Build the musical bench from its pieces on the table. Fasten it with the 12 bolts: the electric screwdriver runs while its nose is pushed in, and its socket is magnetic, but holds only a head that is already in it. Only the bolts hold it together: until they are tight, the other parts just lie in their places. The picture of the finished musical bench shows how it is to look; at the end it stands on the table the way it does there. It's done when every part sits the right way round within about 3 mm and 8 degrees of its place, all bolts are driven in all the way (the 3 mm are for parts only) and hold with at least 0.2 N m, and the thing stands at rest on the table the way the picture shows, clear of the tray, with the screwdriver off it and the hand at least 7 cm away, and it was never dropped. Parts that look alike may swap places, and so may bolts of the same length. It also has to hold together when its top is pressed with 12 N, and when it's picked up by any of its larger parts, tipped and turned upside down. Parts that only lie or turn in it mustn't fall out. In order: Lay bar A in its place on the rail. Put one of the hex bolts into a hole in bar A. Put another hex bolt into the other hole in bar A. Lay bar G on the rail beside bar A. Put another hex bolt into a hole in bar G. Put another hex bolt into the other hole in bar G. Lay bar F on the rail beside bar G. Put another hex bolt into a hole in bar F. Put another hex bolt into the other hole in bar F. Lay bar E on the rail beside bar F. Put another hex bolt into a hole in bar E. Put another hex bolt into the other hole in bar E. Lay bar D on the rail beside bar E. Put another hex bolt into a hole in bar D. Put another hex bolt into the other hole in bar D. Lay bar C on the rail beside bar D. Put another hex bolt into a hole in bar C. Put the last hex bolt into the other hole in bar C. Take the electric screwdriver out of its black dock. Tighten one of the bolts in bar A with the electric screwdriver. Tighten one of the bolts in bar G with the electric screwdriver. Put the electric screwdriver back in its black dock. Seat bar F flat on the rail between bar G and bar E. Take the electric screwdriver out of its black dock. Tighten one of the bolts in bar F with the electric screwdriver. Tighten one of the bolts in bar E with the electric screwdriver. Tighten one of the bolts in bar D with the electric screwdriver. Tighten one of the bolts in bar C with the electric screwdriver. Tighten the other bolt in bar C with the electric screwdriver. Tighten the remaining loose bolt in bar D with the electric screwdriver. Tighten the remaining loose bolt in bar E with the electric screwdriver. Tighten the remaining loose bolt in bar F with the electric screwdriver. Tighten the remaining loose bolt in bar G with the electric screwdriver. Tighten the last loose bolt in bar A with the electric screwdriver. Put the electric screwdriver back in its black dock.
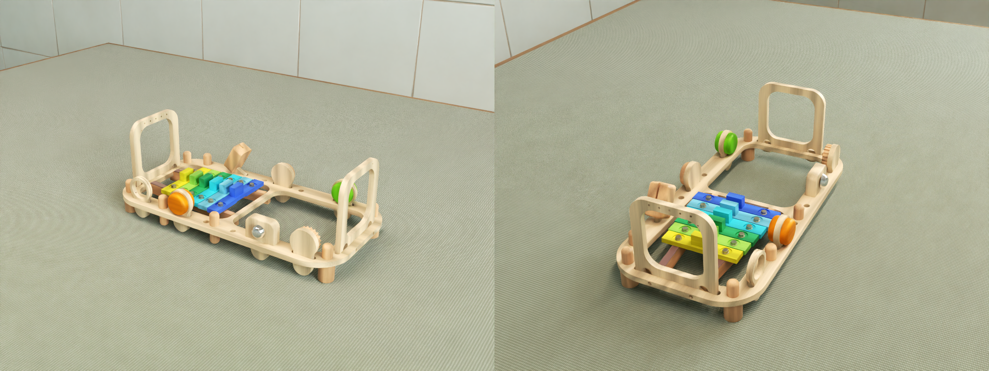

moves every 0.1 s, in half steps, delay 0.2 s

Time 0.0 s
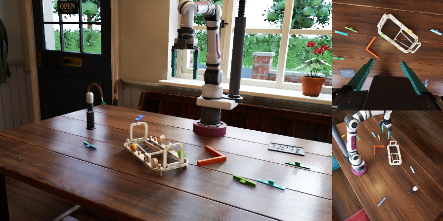C514 R512536531500600499412500548080

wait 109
R505496493500502500500
R513488481500504500466
R527494460500508500500
R545510437500514500500
R561524423500518500500
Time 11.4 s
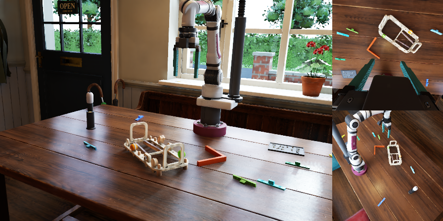C514 R515534527500600499414500550061

R571530424498520500500
R576532427498520498500
R580534430498518498500
R584534435498518498500
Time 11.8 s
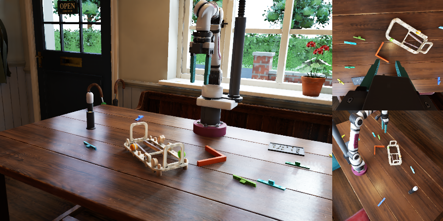C514 R529540512499600501421499562046

R587534443498518498500
R593536452496518499500
R596538460496518499500
R597538463498516498500
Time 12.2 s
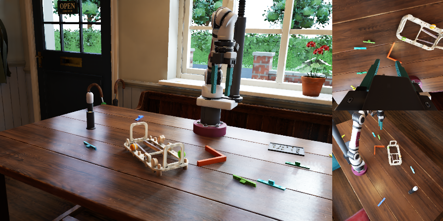C514 R545547501499600501429499571046

R598538467498516498500
R599538475498516498500
R600538481498516498500
R601538487498518498500
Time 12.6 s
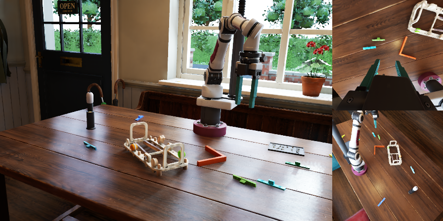C514 R568556494499600500439499580046

R600538493498518498500
R602538499499516496500
R604538503499514496500
R605540507498516498500
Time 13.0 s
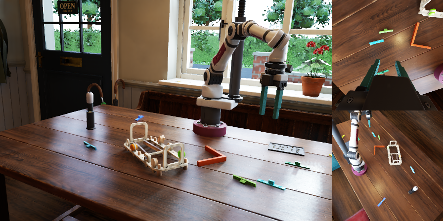C514 R589563492499600500450499586046

R604540511498516498500
R603540515499514496500
R602542522499516496500
R599542528498516498500
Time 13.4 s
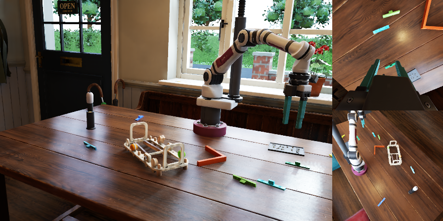C514 R611572495499600500460499591046

R596540533498514498500
R594542537500514498500
R591546542500516498500
R588548547500516498500
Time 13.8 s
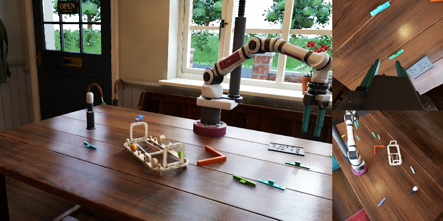C514 R631581502499600500470500595046

R587546553499514496500
R586544559499514496500
R585544561500516498500
R581544564500516498500
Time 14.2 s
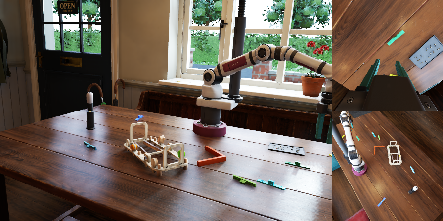C514 R649590513499600500481500598046

R578546567500514498500
R572544568500514498500
R566542569502514498500
R551540556502510498500
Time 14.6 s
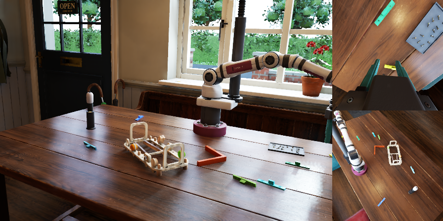C514 R663599525499600500490500600046

R531538535500506498500
R514528518
R505514507
R502502502502500498500
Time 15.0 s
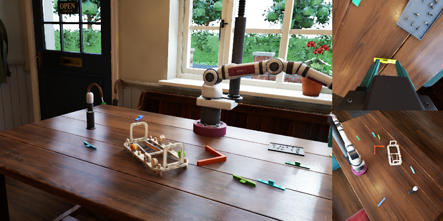C514 R672607535499600500497500600046

hold
hold
hold
hold
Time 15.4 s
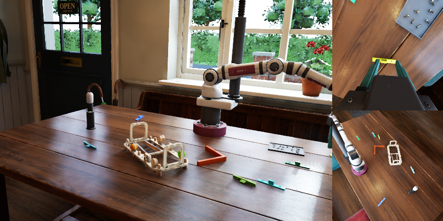C514 R672608535500600501497500600046

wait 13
R500502498500500500484
R505508493499502494500
R510514488500502488500
R512518486500500488500
R508520486500500490500
R504520491
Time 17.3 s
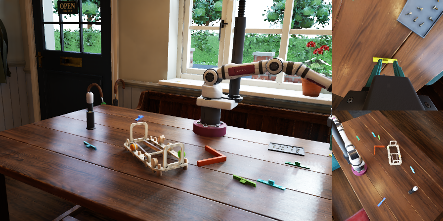C514 R673610534506600500498500600030

R502520498500500498482
R502514500
hold
hold
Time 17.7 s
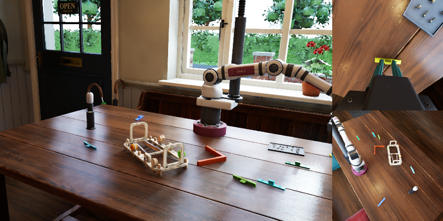C514 R674613532509600500498500600017

hold
R500508500500500500490
hold
hold
hold
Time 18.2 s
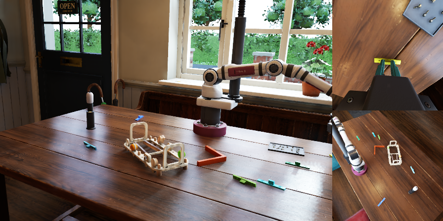C514 R674613532509600500498500600017

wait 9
R500506500
R500490500
R499468496
R484454479500504500500
R459456455500508500500
R440470438500510500500
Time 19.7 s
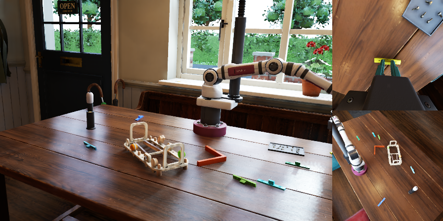C514 R673608530509600500499500600017

R429480428500510502500
R423484427500512502500
R422486429498512502500
R418486432498512502500
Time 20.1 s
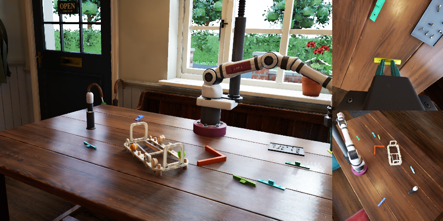C514 R659602516510600500506499600017

R415486437500512502500
R414486441500512502500
R412486443498512502500
R409486448498512502500
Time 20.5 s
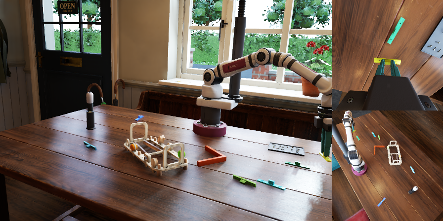C514 R644600504509600499514499599017

R406488453500512502500
R402486457500512502500
R403486459500512502500
R402484464500512502500
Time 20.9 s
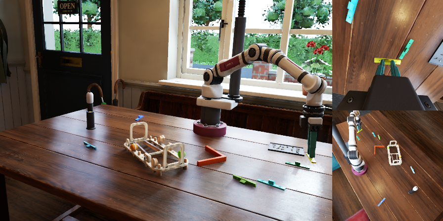C514 R622597492509600498524500597017

R398486468500512502500
R395486473500514502500
R396486477500514502500
R397484481500512502500
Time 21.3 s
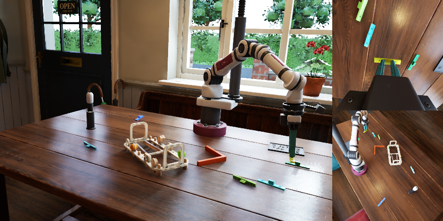C514 R600594485509600497533500594017

R395486485500512502500
R393486492500512502500
R391486496500512502500
R394484502500514502500
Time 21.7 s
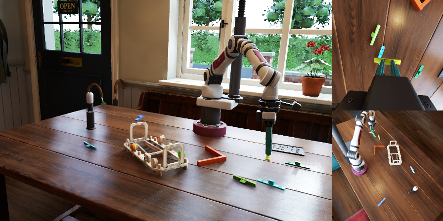C514 R578590481508600496541500591017

R398486507500514502500
R396488511500514502500
R397486513500514502500
R398484521500514502500
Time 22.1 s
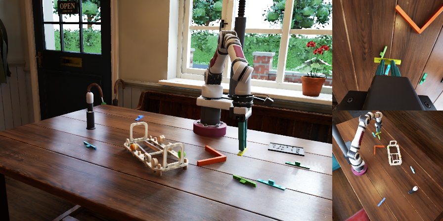C514 R558588482508600495549500587017

R397484527500514502500
R400484533500512502500
R401486537502514502500
R404488542502514502500
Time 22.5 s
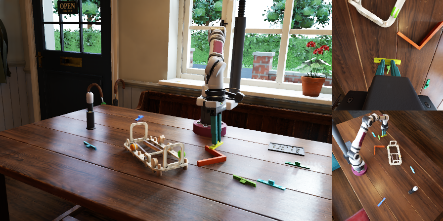C514 R537584487507600494558501582017

R405490546502514502500
R406492552500514502500
R407498558500514502500
R412504561502514502500
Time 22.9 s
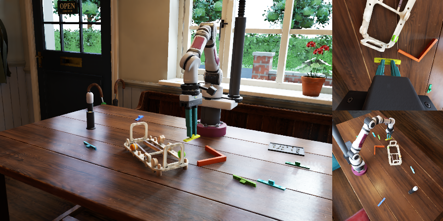C514 R514582497507600493567500574017

R416510563502514502500
R419516566502514502500
R423520569502516502500
R427520575500516502500
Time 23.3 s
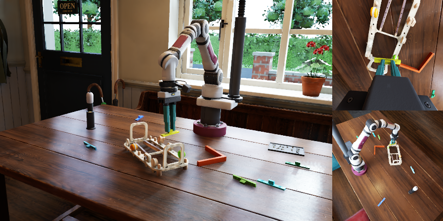C514 R496584511506600493574500567017

R431518578500516502500
R436518581502514502500
R440520582502514502500
R451520574502514500500
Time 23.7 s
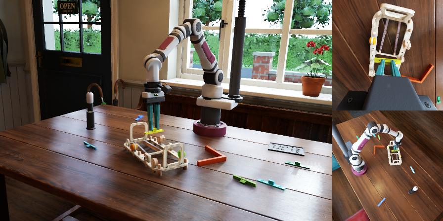C514 R481588527505600492581501558017

R465520562502512500500
R481522540
R493520516500502502500
R498514502
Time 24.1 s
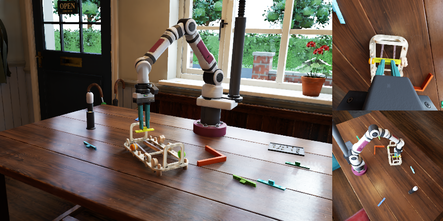C514 R473592540505600492586500552017

hold
hold
hold
hold
hold
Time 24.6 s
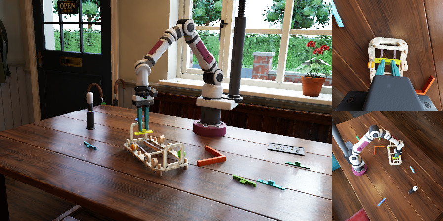C514 R472594540504600492586501551017

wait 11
R500502500
R502514500
R504530499502498500500
R504538499
R502540500
R500532498
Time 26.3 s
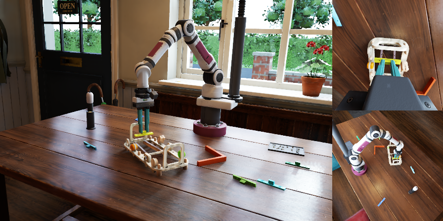C514 R473598540504600493585500552017

R500522498
R502510500
hold
hold
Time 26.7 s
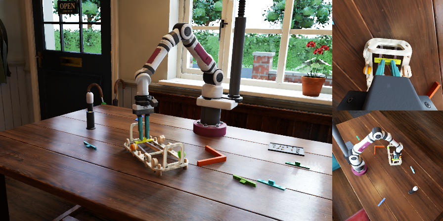C514 R473604540504600493585500552017

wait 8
R500502500
R498504502498500500500
R497506505496500499500
R496506503
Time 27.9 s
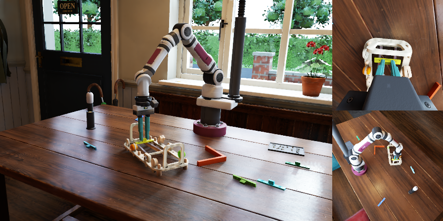C514 R473604540504600493585500552017

R498506500
hold
hold
hold
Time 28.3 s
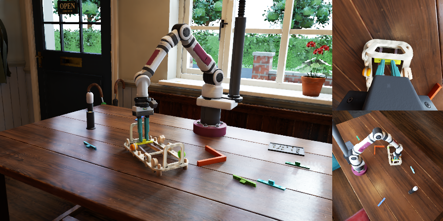C514 R473605540505599491585501552017

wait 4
R498502500
R498506500
hold
hold
hold
